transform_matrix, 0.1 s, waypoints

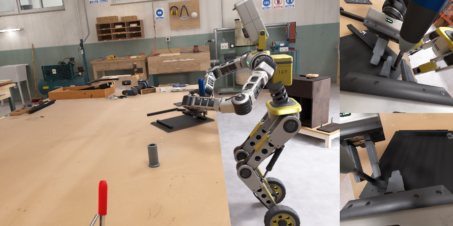R 436 131 23, 36 73 -58, 90 -44 1, 0. L 388 159 54, -32 -79 -52, -94 32 10, 26. Base. Camera 317 1846 521, 15 -95 -26, -99 -13 -8
right matrix: 0.251 0.897 0.365 0.436 0.521 -0.443 0.730 0.131 0.816 0.007 -0.578 0.023; gripper: 0.000
left matrix: -0.085 -0.943 -0.323 0.388 -0.522 0.318 -0.791 0.159 0.849 0.101 -0.519 0.054; gripper: 0.026
base: 0.000 0.000 0.000

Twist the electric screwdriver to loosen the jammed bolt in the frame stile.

right matrix: 0.279 0.893 0.354 0.435 0.547 -0.451 0.706 0.127 0.789 -0.004 -0.614 0.002
left matrix: -0.216 -0.800 -0.559 0.389 -0.462 0.588 -0.664 0.159 0.860 0.115 -0.497 0.054
